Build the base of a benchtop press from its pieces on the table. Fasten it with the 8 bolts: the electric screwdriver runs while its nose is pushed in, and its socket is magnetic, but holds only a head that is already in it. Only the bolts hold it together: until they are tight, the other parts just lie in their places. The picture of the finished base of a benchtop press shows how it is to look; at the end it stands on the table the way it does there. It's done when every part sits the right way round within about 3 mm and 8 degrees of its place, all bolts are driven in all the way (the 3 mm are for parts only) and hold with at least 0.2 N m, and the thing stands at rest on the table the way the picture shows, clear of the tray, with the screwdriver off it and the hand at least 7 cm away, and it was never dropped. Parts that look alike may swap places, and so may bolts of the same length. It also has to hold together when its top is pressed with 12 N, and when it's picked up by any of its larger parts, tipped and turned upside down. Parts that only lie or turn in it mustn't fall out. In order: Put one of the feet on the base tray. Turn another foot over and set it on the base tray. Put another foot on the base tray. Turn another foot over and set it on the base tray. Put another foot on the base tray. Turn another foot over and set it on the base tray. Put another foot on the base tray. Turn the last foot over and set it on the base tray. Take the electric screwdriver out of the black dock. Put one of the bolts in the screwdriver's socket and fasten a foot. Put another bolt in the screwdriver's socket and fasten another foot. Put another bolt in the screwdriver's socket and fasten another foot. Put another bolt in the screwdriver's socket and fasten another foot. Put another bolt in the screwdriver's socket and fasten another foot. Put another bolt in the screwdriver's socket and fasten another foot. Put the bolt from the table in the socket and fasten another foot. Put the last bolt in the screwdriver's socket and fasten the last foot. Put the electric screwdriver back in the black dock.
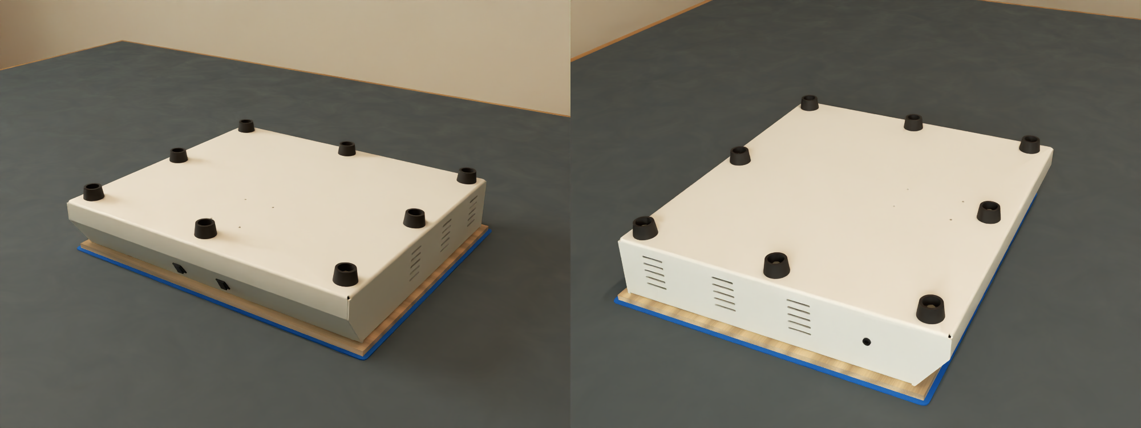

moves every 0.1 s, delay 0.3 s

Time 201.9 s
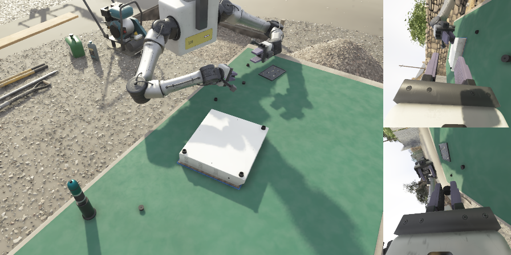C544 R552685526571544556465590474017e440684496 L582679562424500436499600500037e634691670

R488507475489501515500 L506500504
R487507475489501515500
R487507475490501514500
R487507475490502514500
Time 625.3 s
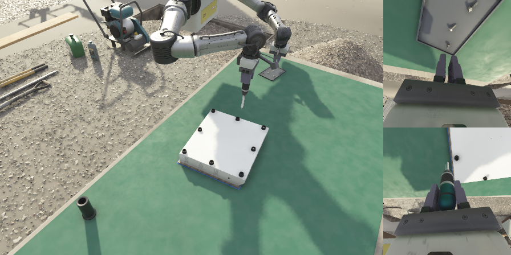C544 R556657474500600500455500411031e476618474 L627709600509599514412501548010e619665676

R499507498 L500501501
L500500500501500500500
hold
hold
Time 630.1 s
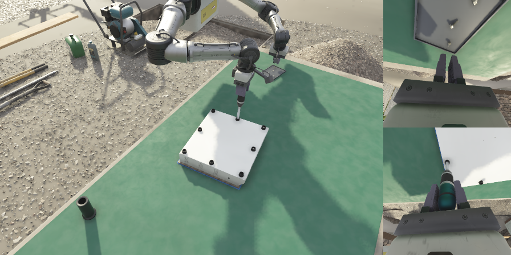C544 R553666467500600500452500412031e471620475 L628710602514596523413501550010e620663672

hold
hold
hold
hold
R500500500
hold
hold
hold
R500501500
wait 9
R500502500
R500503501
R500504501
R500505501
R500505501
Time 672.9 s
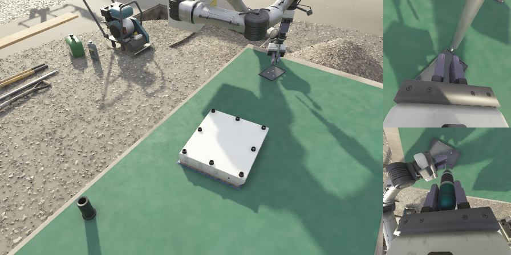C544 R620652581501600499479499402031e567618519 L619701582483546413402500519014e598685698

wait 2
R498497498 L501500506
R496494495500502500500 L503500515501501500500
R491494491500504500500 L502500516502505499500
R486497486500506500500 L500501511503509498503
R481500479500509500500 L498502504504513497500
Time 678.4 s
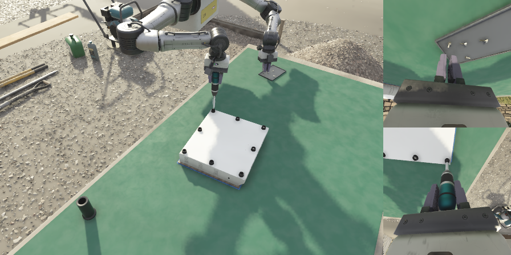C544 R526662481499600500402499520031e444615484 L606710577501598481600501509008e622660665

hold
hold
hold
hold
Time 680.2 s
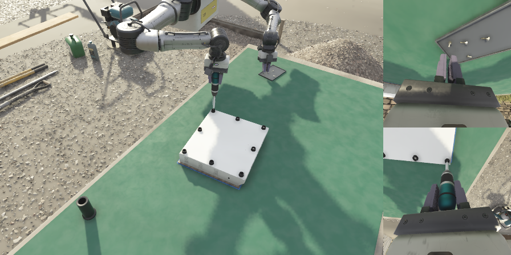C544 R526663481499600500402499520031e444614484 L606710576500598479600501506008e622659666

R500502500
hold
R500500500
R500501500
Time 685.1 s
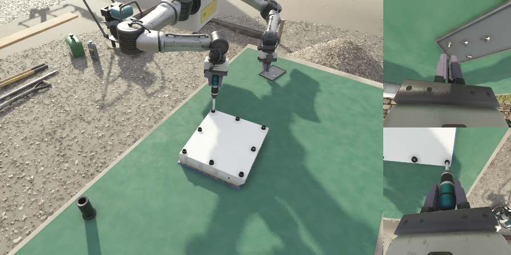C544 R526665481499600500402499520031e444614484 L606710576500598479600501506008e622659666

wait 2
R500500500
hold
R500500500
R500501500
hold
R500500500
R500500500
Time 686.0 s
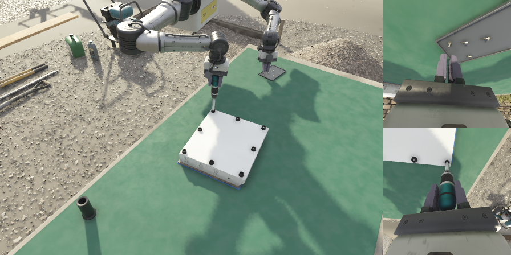C544 R526666481499600500402499520031e444614484 L606710576500598479600501506008e622659666

R500501500
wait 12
R501501500
hold
R501500500
R501500500
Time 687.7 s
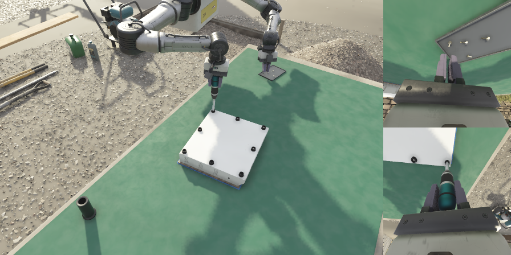C544 R526666481499600500402499520031e444614484 L606710576500598479600501506008e622659666

hold
R501500500
hold
R500500500
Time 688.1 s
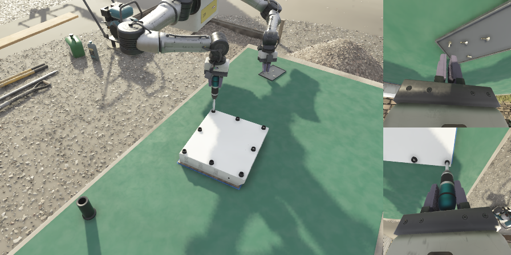C544 R526666481499600500402499520031e444614483 L606710576500598479600501506008e622659666

R499500500
hold
hold
hold
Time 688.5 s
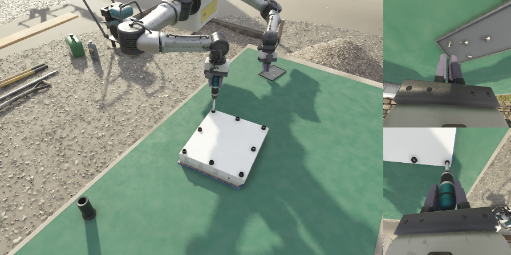C544 R526666481499600500402499520031e445614483 L606710576500598479600501506008e622659666

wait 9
R500502500
R500503500
R500504501
R500504501
R500505501
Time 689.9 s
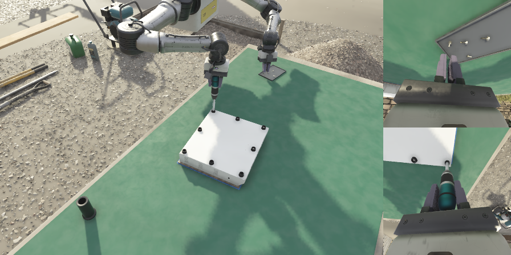C544 R526666481499600500402499520031e444614484 L606710576500598479600501506008e622659666

hold
hold
R500504501
hold
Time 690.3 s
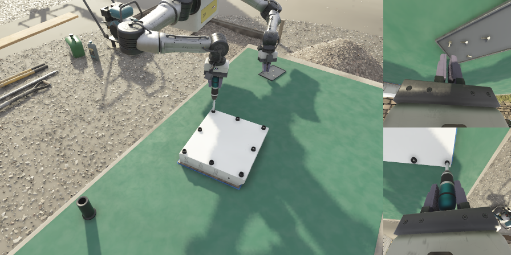C544 R526667481499600500402499520031e444614483 L606710576500598479600501506008e622659666

hold
hold
R499504501
hold
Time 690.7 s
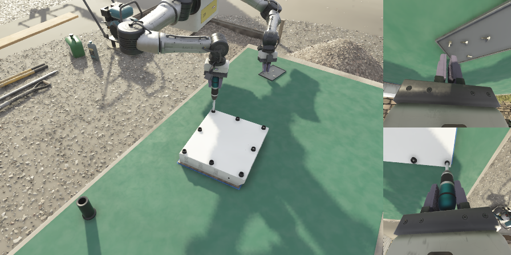C544 R526667481499600500402499520031e444614483 L606710576500598479600501506008e622659666

hold
R500504501
hold
hold
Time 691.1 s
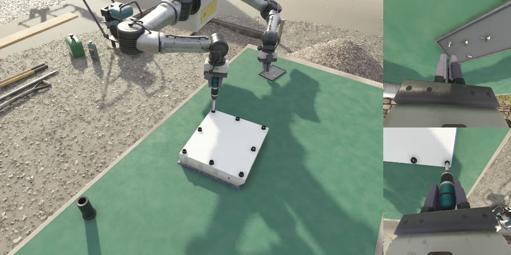C544 R526667481499600500402499520031e444614484 L606710576500598479600501506008e622659666

hold
hold
R500504501
hold
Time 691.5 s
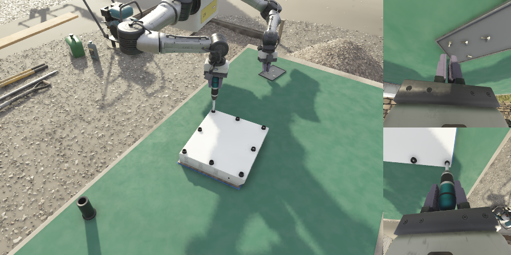C544 R526667481499600500402499520031e444614483 L606710576500598479600501506008e622659666

hold
R499504501
hold
hold
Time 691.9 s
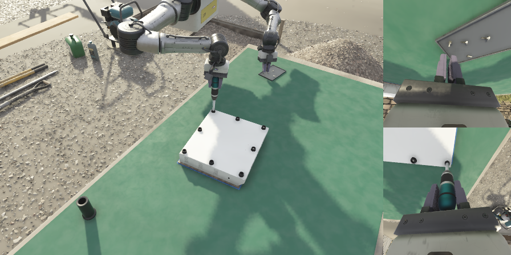C544 R526668481499600500402499520031e444614483 L606710576500598479600501506008e622659666

R500504501
hold
R500504501
hold
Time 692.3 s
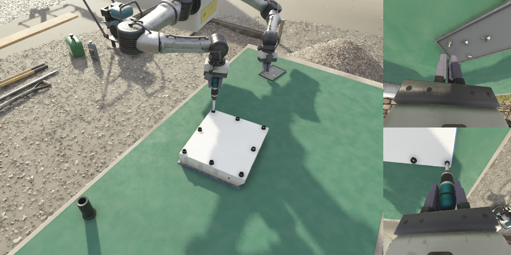C544 R526668481499600500402499520031e444614484 L606710576500598479600501506008e622659666

hold
hold
hold
hold
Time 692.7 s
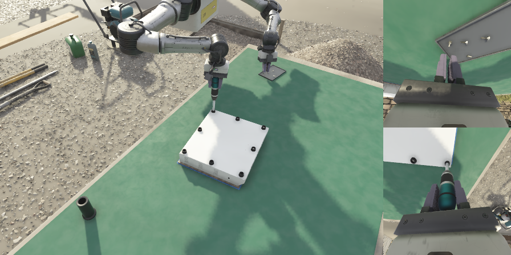C544 R526668481499600500402499520031e444614483 L606710576500598479600501506008e622659666

hold
hold
hold
hold
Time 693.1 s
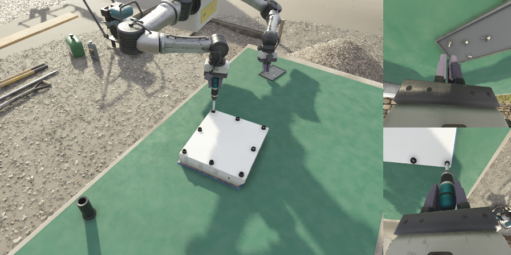C544 R526668481499600500402499520031e444614483 L606710576500598479600501506008e622659666

hold
hold
hold
hold
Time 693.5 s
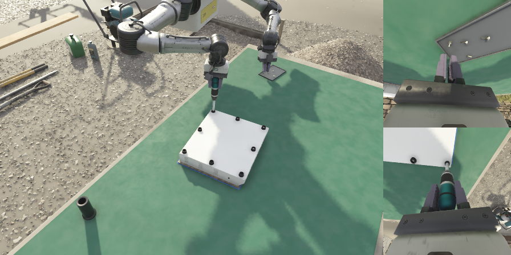C544 R526668481499600500402499520031e444614483 L606710576500598479600501506008e622659666

hold
hold
hold
hold
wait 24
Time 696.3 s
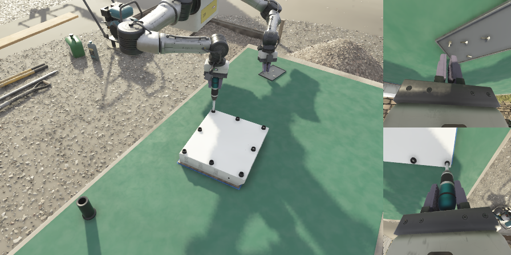C544 R526668481499600500402499520031e444614483 L606710576500598479600501506008e622659666

hold
hold
hold
hold
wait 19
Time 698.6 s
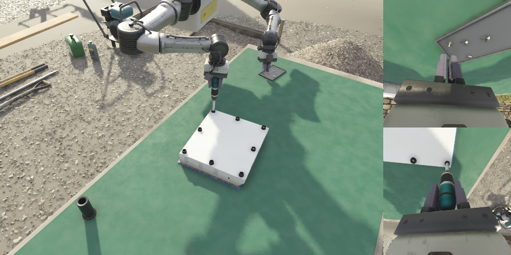C544 R526668481499600500402499520031e444614483 L606710576500598479600501506008e622659666

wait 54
L500501500
R500497501 L500507501500499500500
R500490501 L500513502500498500500
R500484501 L500516503500498500500
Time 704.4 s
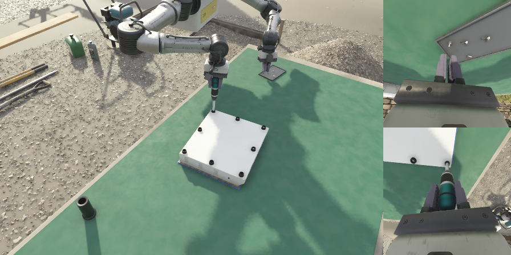C544 R526668481499600500402499520031e444614483 L606710576500598479600501506008e622659666

R500478500 L500515501
R499479499 L500511500
R499485499 L500507499
R500492500
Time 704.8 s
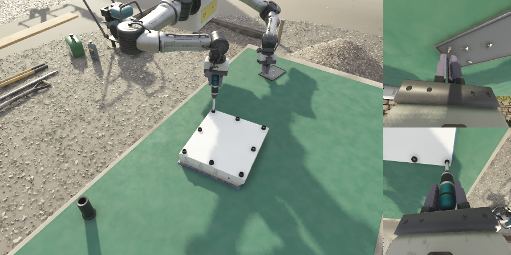C544 R526664481499600500402499520031e444614484 L606715577501598479600501508008e621661666

hold
hold
R500499500
hold
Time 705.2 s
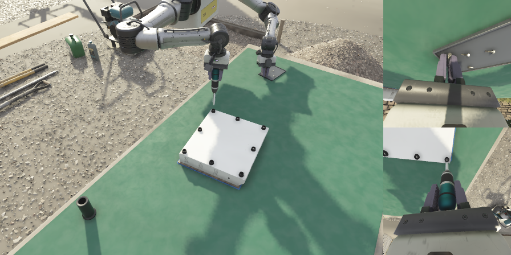C544 R526658481499600500402499520031e444613484 L606718577501598479600501508008e620663666

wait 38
L500503500500499499492
hold
L500503500500500500500
hold
R501499500 L502501500
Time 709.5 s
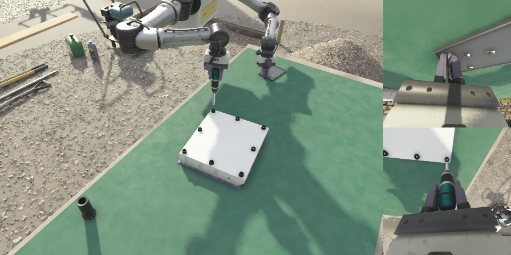C544 R526658481499600500402499520031e444614484 L606718577501598479600500509008e620663666

R504499501500497500500 L501494500
R508498502500494500500 L501486500501501499500
R512497503500490500500 L501483499503505499500
R515497503500487500500 L501487499505509499500
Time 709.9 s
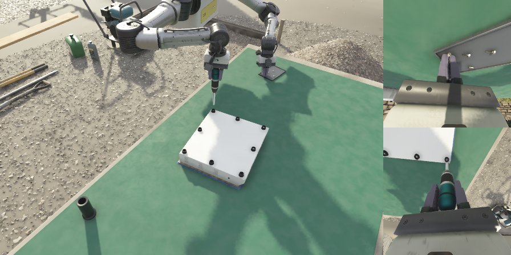C544 R526658481499600500402499520031e444614484 L606718577501598479600501509002e620663666

R518497504500484500500 L500492499507513498500
R520497506500483500500 L499495498508515497500
R521497506500482499500 L499497498508516497500
R521496506500482499500 L500497498508516497500
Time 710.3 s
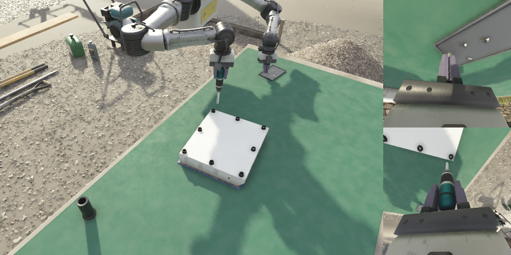C544 R531657483499600500400499503031e449615481 L606712577501599484600499499002e622659665

R521497507500482500500 L500497499509515497500
R521497507499482500500e523501493 L501496499509515497500
R521497507500482500500 L501496498508516497500
R520497507500482500500 L501496498508516497500
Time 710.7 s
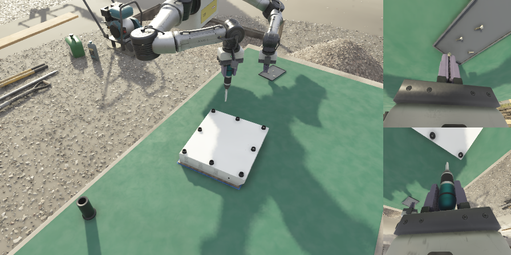C544 R541656486500600500403500475031e458617478 L606710576503600496597496475002e623655658

R520498508500482500500 L500497499508515496500
R520497509500482500500e522500496 L500496499507516496500
R520497510500482500500 L501496498506516495500
R520497510500482499500 L502496497506516494500
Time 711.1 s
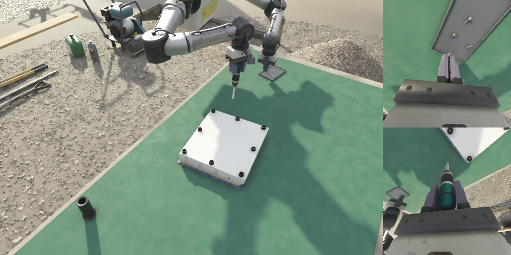C544 R549655489500600499414499450031e468618475 L606709576508599508588497452002e624650651

R519497511500482500500 L502496497506515493500
R519496511500482500500e523500498 L501495497505515493500
R519497512500482500500 L501496497504516493500
R519497513500482500500 L502496497504516492500
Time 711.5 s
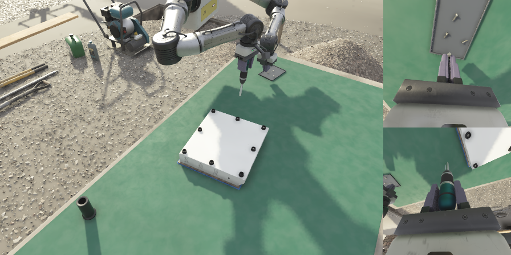C544 R558654494500600499431500428031e478619474 L607707575519597515573496432002e623645645

R519497513500482500500 L502495497504515492500
R519497513500482499500 L502495497503515492500
R518497514500482499500e522498501 L502495496503516492500
R518497514500482500500 L501496497503516492500e501489491
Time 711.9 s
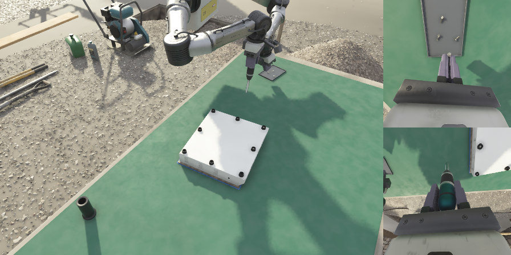C544 R566653500500600499454499411031e489620474 L608705574534593515554494416002e623641640

R518496515500482500500 L501496497503515492500
R518495516500482500500 L502494496503515492500
R517496516500482500500 L501496495503516492500
R517497516500482500500 L501496495502516491500
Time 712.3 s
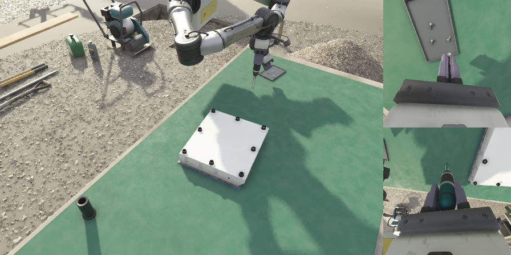C544 R574652506501600500480500402031e499620474 L608703572548587510532493405002e623637636

R516497517500482500500 L501496496502515491500
R516497518500482500500 L501495496501515492500
R517496518500482499500 L501494495500516492500
R517496519500482499500 L501495495500516491500
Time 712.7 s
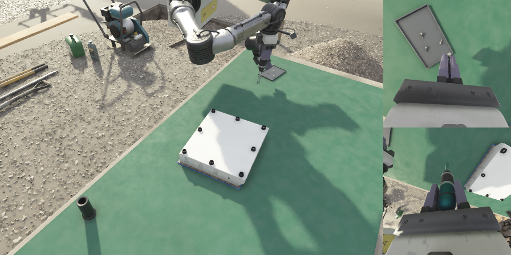C544 R582651514500600500508500400031e509620476 L609701570560580500507495400002e623632633

R515497519500482500500 L500495495499516492500
R515497520500482500500 L500495495498516492500
R515497520500482500500e521496508 L500495495497515492500
R514497520500482500500 L500495494497515492500e501490499
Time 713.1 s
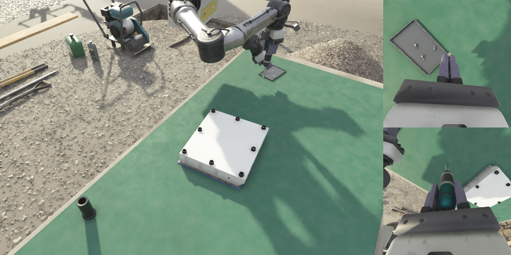C544 R589649522501600500535500406031e519620479 L609699568568572485483496402002e623627632

R513496520500482500500 L500495495497516492500
R513496521500482499500 L500494494496516493500
R512498522500482500500 L500496495495515493500
R511497522500482500500 L499495495495516493500e504500509
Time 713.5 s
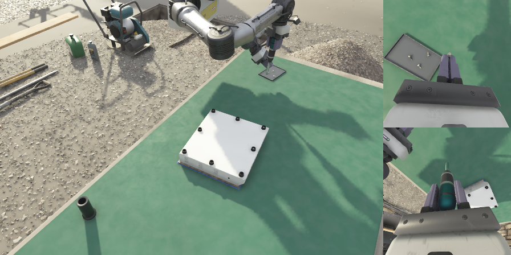C544 R595648531501600500559500420031e529619483 L609696566571562466459496409002e624624632

R511496522500482500500 L498495495496516493500e506507515
R511496523500482500500 L499495495496515493500e507511518
R511497524500482500500e518492513 L499496496496513494500e506512518
R511497523500482500500e517487512 L499497497496511495500e506513518
